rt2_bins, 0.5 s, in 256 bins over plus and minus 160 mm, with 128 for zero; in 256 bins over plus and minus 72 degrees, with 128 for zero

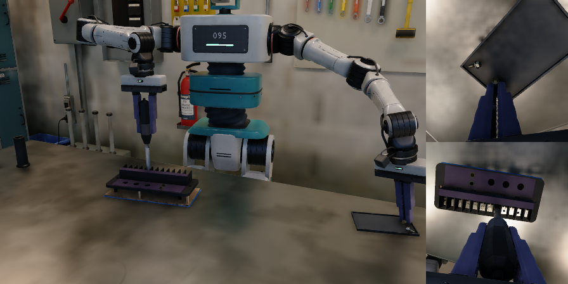R 448 -157 197, 0 1 -100, 1 -100 -1, 33. L 484 598 19, -6 20 -98, -56 -82 -14, 4. Base. Camera 1460 332 495, -92 -25 -29, -26 97 0

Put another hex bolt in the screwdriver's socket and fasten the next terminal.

0 128 130 128 128 128 128 255 128 128 128 128 128 128 255 128 128 128
